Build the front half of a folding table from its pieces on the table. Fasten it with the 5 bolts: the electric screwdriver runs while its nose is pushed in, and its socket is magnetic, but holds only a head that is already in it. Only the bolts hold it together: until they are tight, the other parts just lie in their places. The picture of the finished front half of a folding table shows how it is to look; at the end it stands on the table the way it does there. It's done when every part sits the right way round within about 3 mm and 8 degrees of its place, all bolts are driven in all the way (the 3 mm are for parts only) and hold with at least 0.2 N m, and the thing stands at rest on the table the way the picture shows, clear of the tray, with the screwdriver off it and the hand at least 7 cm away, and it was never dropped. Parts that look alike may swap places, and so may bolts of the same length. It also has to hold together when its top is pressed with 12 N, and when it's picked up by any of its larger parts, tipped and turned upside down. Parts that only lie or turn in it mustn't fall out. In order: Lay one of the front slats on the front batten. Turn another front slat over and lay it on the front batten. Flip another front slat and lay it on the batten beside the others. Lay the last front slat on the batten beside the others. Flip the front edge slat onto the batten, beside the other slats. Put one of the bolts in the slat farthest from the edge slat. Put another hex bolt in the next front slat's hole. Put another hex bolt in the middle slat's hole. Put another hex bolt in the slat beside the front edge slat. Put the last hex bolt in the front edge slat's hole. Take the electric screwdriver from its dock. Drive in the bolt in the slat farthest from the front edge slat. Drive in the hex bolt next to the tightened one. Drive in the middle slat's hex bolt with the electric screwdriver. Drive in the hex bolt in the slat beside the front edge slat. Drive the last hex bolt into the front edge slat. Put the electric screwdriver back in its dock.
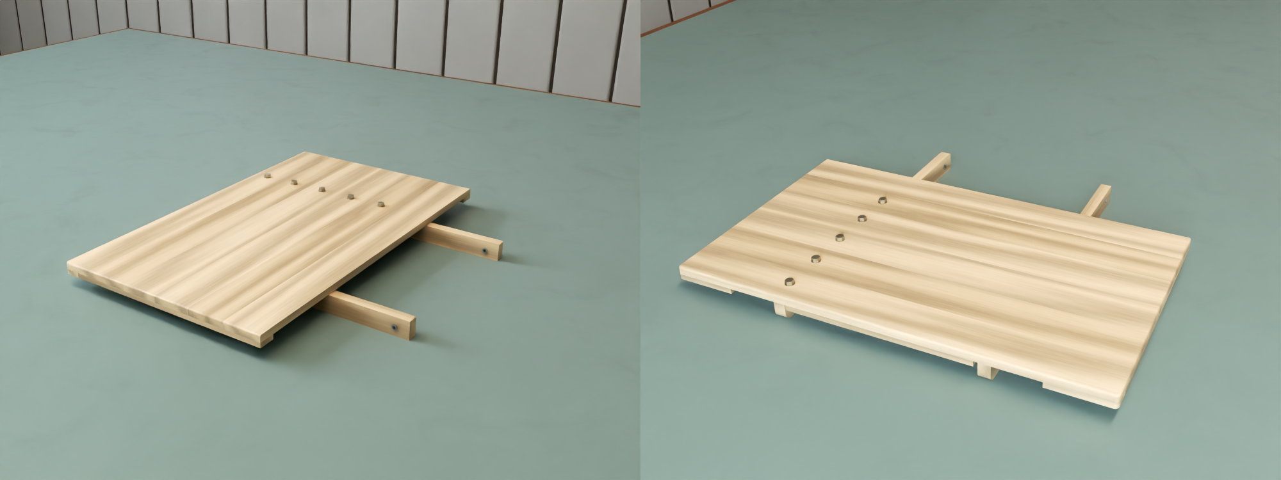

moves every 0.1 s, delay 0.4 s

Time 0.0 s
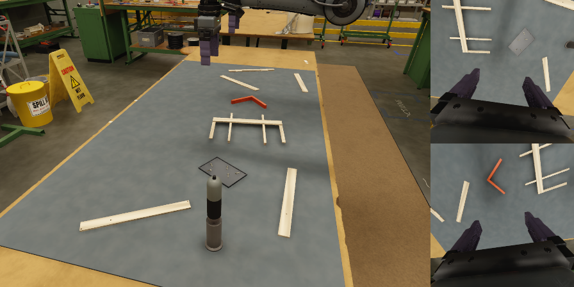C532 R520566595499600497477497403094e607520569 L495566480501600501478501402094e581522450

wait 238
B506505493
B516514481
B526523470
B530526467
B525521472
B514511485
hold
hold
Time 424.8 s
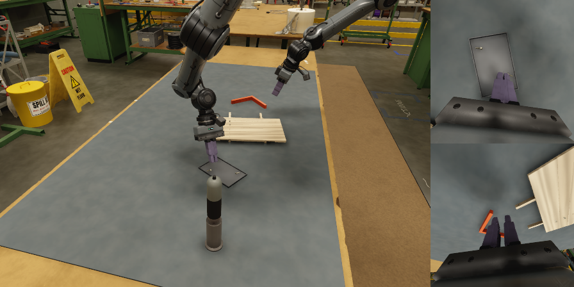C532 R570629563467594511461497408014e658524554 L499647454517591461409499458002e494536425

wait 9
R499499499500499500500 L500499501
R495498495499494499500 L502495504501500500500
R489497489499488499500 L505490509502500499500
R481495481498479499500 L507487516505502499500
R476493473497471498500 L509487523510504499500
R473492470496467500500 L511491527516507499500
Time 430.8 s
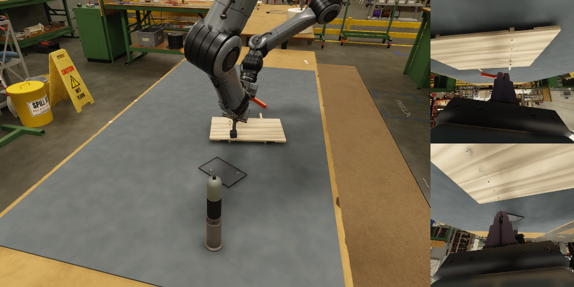C532 R522628507474575440596515478006e605538554 L522633505509564576404485523002e499538400

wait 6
L500500500500500500514
L500500500500500500508
hold
hold
hold
hold
L500499499
R500499501 L500498495500499499500
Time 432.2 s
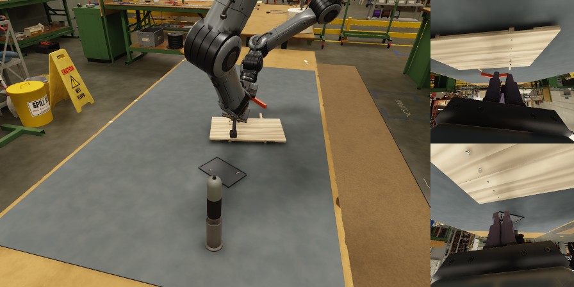C532 R522628507474575439596515478006e605538554 L521633505509564576404485523009e499538400

R501498501 L499498490499497497500
R500498503501502499500 L498500482496493491500
R498500504502504496500 L498501476492487484500e496493483
R496503503503507493500 L496502472489481478500
R494506503505511491500 L496503470487477474500
R494508504506514490500 L497504469486474472500
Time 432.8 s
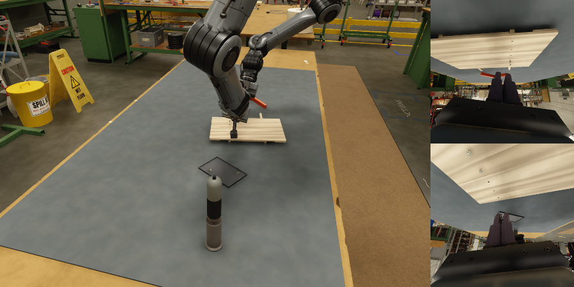C532 R522627508474576440596515478006e606537554 L521632502508565576403489520009e498537396

R493509503506515489500 L498504469486473473500
R493508503506515489500 L498504470485472474500
R493508503507516490500 L497504470484472475500e499493486
R493509504507516491500 L497504469484471476500
R493510504507516492500 L496503468483471477500
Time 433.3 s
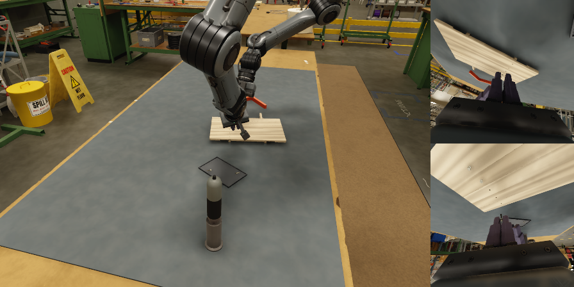C532 R520630510476584451592503460006e603539551 L519633486512576564409534476009e499533384

R493509504507517493500 L496504467482470478500
R493508504507517493500 L496504467482470480500
R494508504507516494500 L498505467481469482500
R493509503507515495500 L498504467480469483500e501496494
R496511503505511496500 L497504466480469484500
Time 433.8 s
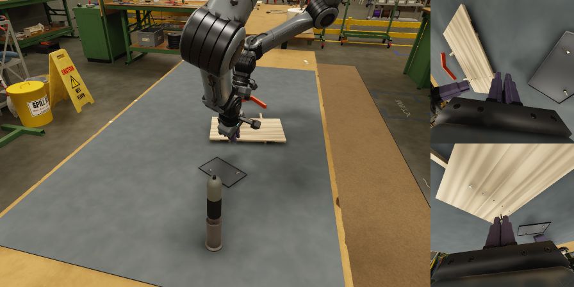C532 R516635511480593469575494434006e599541544 L517635469519586547460550423009e499529377

R497512502503506498500 L495505467480470487500
R499512501502503500500 L497509472482475490500
R500512501 L499514479487481493500
R500509501500500500500 L499514489492489497500
R500505500 L500511495496496499500
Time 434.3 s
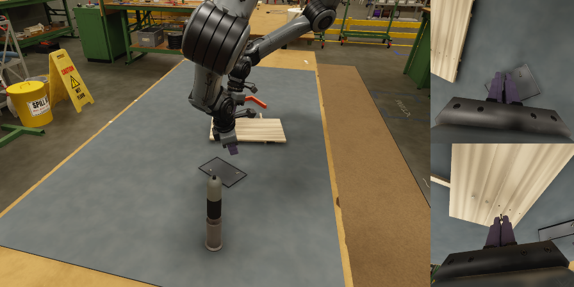C532 R512640513483597485554496416006e594542538 L515638450526593527527520406009e501528373

L500506499
L500502500
hold
hold
hold
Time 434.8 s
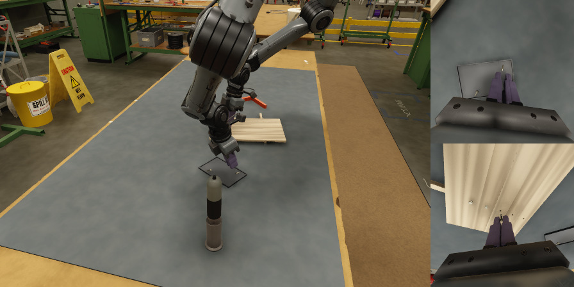C532 R512645514483598486553497415006e593542536 L514644442529594517550500414009e503530375

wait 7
R500502500
R501506501
R501508502
R501507501
R500505500
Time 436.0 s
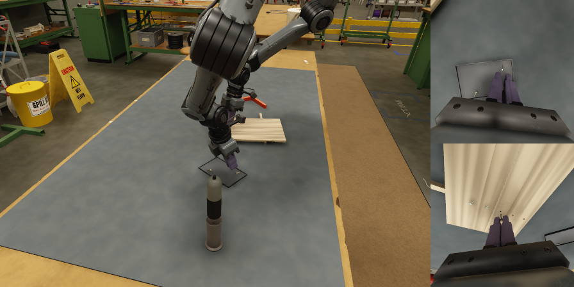C532 R512646514483598486553497415006e593542536 L514644442529594517550500413009e503530375

R499505500
R499505499499500503500
R498505499495500508500
R499502499492500513500
R499502498492500515500
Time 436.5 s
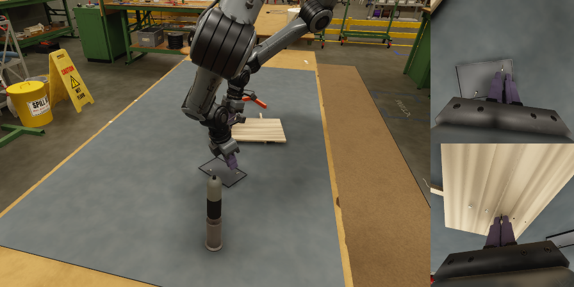C532 R513648514484598486553497415006e591542535 L514644443529594517550500413009e503530375

R499502498492500515500
R499501498491500515500
R501498500492500512500
R501499501496500506500
hold
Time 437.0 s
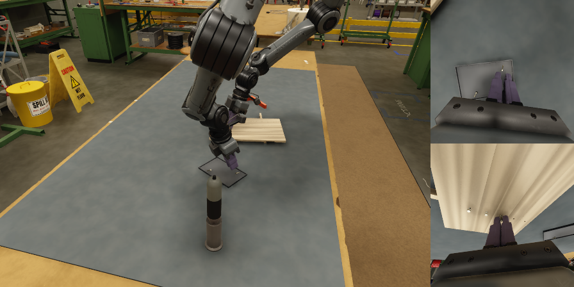C532 R513649514463589474553498415006e601544539 L514644443529594517550500413009e503530375

R500500500
hold
hold
hold
hold
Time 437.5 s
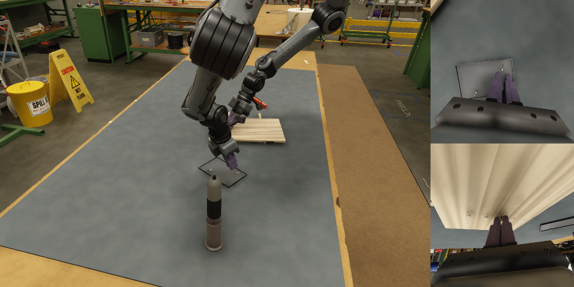C532 R513648514453582468554498416006e605544539 L514644442529594517550500413009e503530375

hold
hold
hold
hold
hold
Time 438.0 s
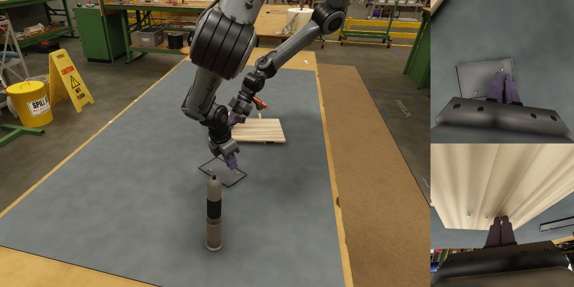C532 R513648514453582468554498416006e605544539 L514644442529594517550500413009e503530375

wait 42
L503502501
R500500501 L506505503
L511508507
L514511509
R500501501 L515512509
L513512506
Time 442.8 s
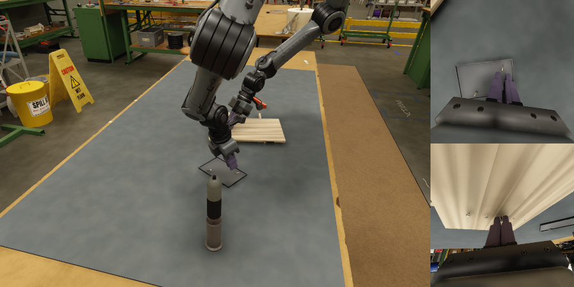C532 R513648514453582468554498416006e605544539 L515645443529594517550500413009e504531376

R500502501 L508509504
L503507502
L500505501
L500505499
R500503501 L500504500
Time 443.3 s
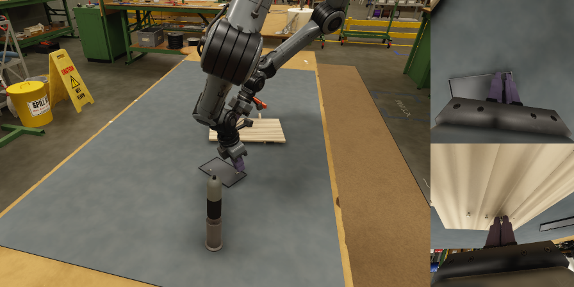C532 R513648514453582468554497416006e605544539 L521650447529594517550500413009e508535380

L500503500
L500503499
Le497500502
hold
hold
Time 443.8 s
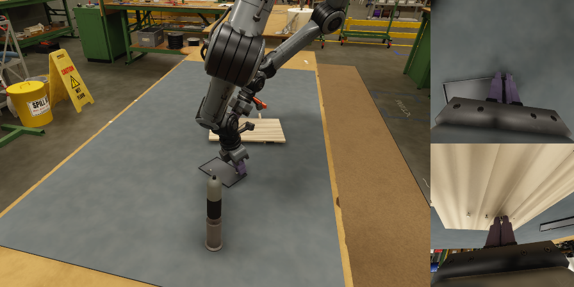C532 R513648514453582467554497416006e605544539 L522653447529594517550500413009e509536382

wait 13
R501503501500501500514 L500502499500499500491
R501503501500501500508
R501503501501500500500 L500501499500500500500
hold
hold
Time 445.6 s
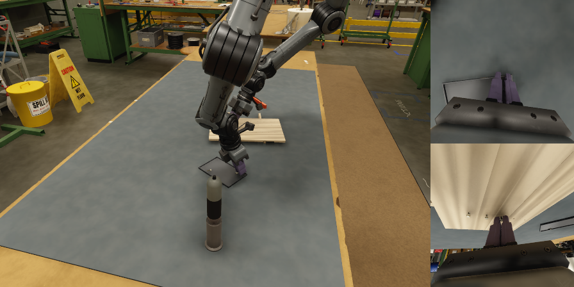C532 R513648514453582467553497416006e605544539 L522653447529594518550500414009e508536382

hold
hold
hold
R501502500
R501499500 L499499501
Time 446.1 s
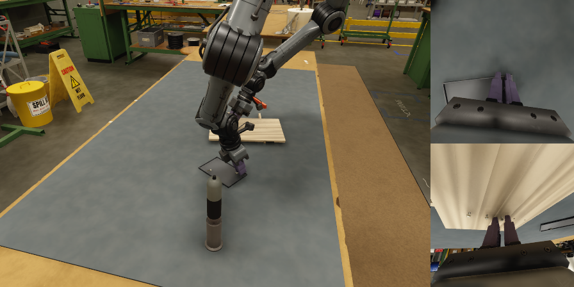C532 R513648514453582468553498416014e605544539 L522653447529594517550500414002e508536381

R501492501 L499496501
R503479503 L501488500
R505473505 L501483499
R504483503 L501489500
R500494501
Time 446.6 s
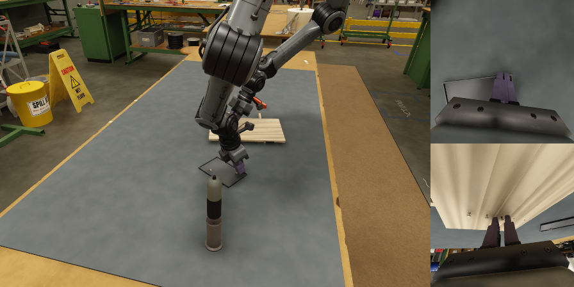C532 R513647515453582468553498415014e606544540 L522652447529594518550500414002e508536381

hold
hold
hold
hold
hold
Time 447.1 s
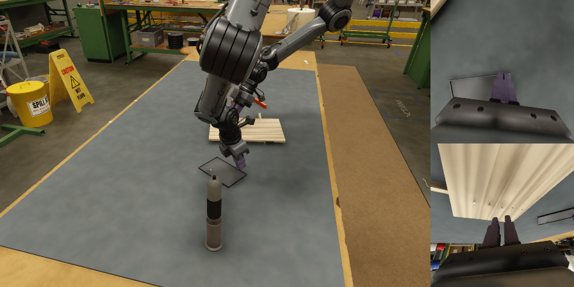C532 R515639516453582468553498415014e612543544 L522648447529594518550500414002e507534378

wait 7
R500500499 L500499501
R501497497500497500500 L501494504500501500500
R504494493500494501500 L501489507502503501500
R506489490501490501500 L500486512506508503500
R508486485502486501500 L500486516510515505500
R507484483501484503500 L498489517515523508500
R508484483500483503500 L499493517518528510500
R509485483501483503500e497494513 L501496517519530512500
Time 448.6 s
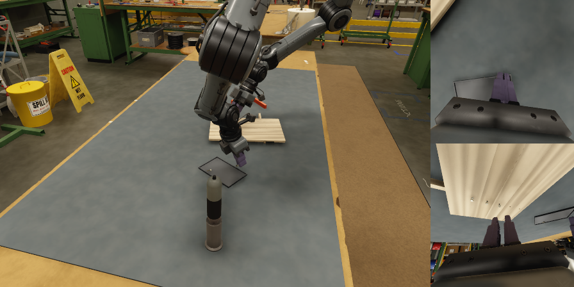C532 R516637514455582465559498419014e613542546 L522644449529594519547503412002e506533377

R509485482501483504500 L501496518519530514500
R510485482500483504500 L500496517518529516500e492496501
R509484481499483504500 L499496516518529517500
R509483482499484505500 L498496516518529518500
R510483484499484505500 L499496517517528519500
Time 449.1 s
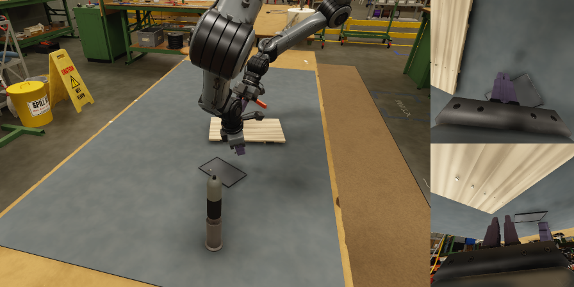C532 R520628504463581454581504441014e613539552 L523640459524591534497536407002e502530376

R509486485499486505500 L501496517517528520500
R505490485498488504500 L500496517517527522500
R502499487499493503500 L499496516516526523500
R498505490500497502500 L500495516515525524500
R497510491 L500495517514525525500
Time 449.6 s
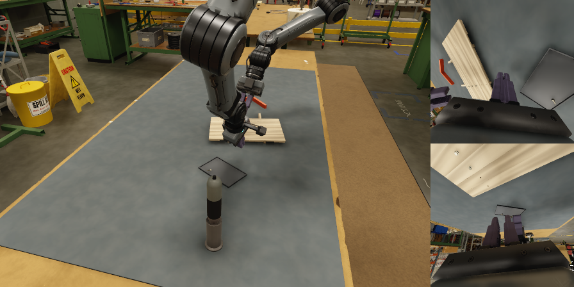C532 R526619495472577443594512469014e612537556 L523637468518583552437551442002e499529377

R495511492 L500495516514524526500e497503510
R496510493 L500495515514522526500
R497509494 L500496513512519524500
R498507495 L501497510509513518500
R498504497 L500497507505508512500
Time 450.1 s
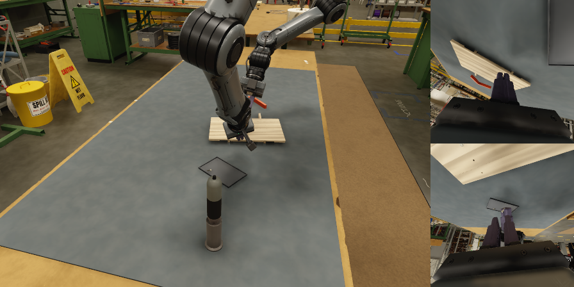C532 R526621488474576440596516478014e609538553 L523635477512573567402521495002e498531381

R499502499 L500499503502504506500
hold
hold
hold
hold
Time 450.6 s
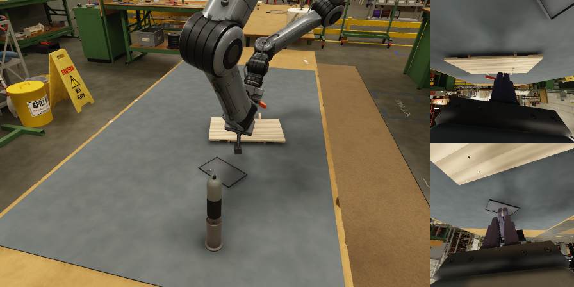C532 R524624486474576440596516478014e607539550 L523633482508564576404485523002e499532384

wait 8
R500501499
R500503498
R500505498
R500505498
R499504497
R499504496
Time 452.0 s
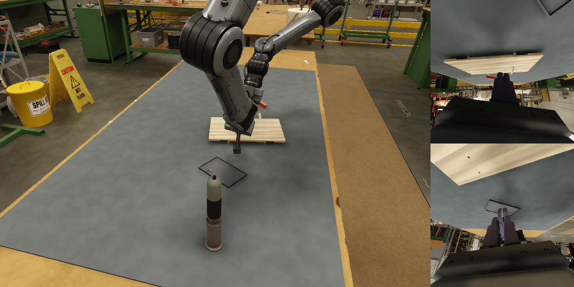C532 R524625485474576440596516478014e606540550 L523633482508564576404485523002e499532384

R499504496
R498504496
R498504497
R498503497
R498504497
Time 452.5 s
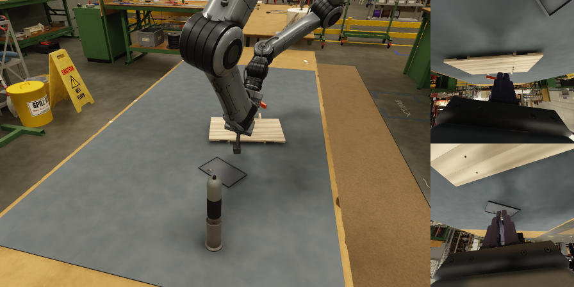C532 R524628484474576440596516478014e605540548 L523633482508564576404485523002e499532384

R500500501 L500500501
R501498502500500500500
hold
L500500499
hold
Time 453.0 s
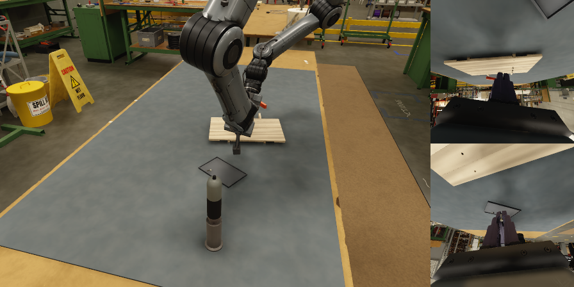C532 R523629483474576440596516478014e604541547 L523634482508564576404485523002e499533384

L500500500
hold
hold
R501499501
R501499501500499499486
R501500501
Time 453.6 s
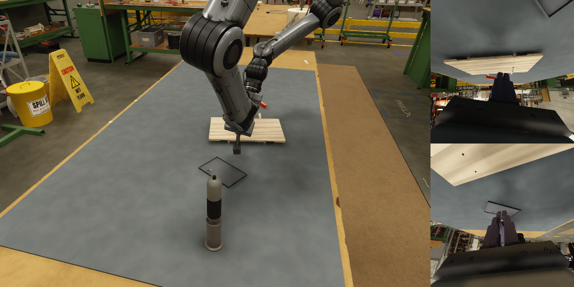C532 R523629483474576440596516478014e604541547 L523634482508564576404485523002e499532384

R500500500500500500500
hold
hold
hold
hold
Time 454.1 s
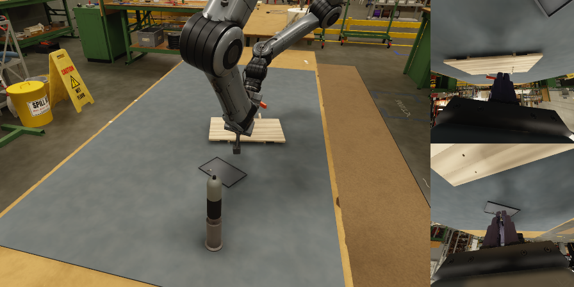C532 R523628483475576440597515479008e604540548 L523634482508564576404485523002e499532384

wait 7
L500500500500500500514
L500500500500500500508
hold
hold
hold
R500499501 L499499497499500501500
R500498502 L498499493
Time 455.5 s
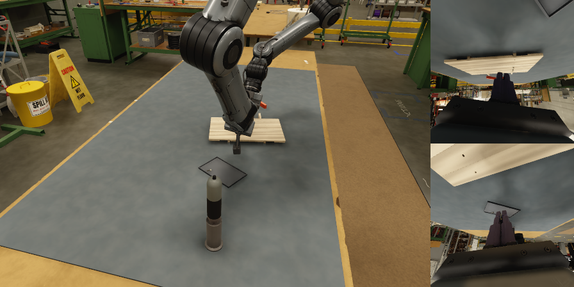C532 R524628483475576440597515479006e604540548 L523634482508564576404485523009e499532384

R499499505501503498500 L495500487496503505500
R498500509503506494500 L492501482493506511500
R495503512505510490500 L488502479488509517500
R491507515507514487500 L487504479484512521500
R490510518508517486500 L485505479482515522500
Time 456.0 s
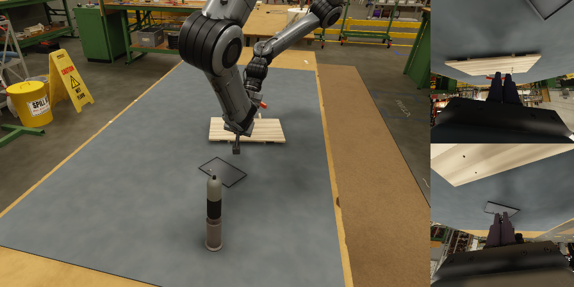C532 R524628484475576441596514477006e605540548 L522633479507567574405482525009e497531383

R489510519509519486500 L486505478480516521500
R489511518510520487500 L485505478479517520500
R489512518511520488500 L485505478479518519500e488496511
R490512519511521489500 L484505478478518517500
R490511520511521490500 L484504479477519516500
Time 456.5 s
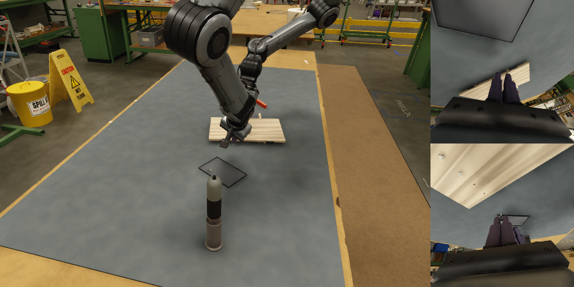C532 R519632493480588458587496451006e600541545 L515635467493586550426462556009e492526381

R492511517510518491500 L485503479476519514500
R492511514509515494500 L485503479476519513500
R494513509506510497500 L486507483479516510500
R498515505503505498500 L489513487482513507500
R500513502 L493515492488508504500
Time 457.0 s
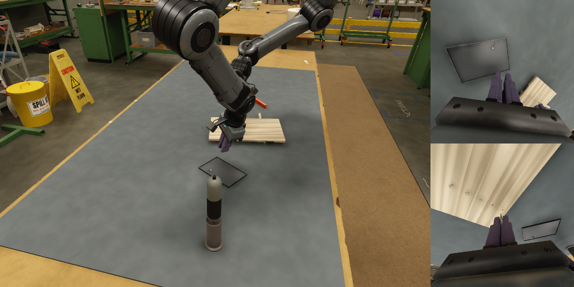C532 R513638503488598483561493421006e591542537 L506637455476596516464476590009e486525388

R500509501501501500500 L496514496494503502500
R499504499 L499510498
hold
L500500500500500500500
hold
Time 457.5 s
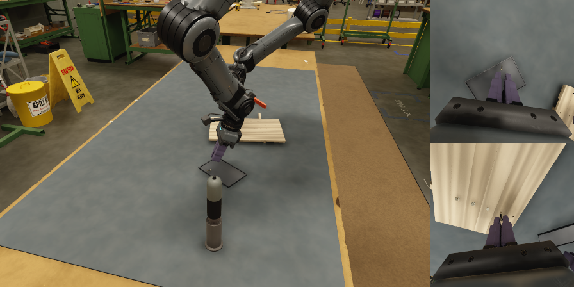C532 R512645506490599490552497415006e586541532 L501644448465594495486500599009e488529395

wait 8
R500501500
R499504500
R499506500
R499506500
R499505499
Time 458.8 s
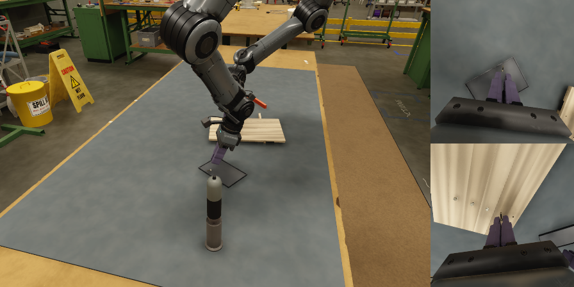C532 R512646505490599490552497415006e586541532 L501644448465594495486500599009e488530396

R499503499
R499502499499500501500
R499500500497500506500
R499499500494500511500
R501499500492500514500
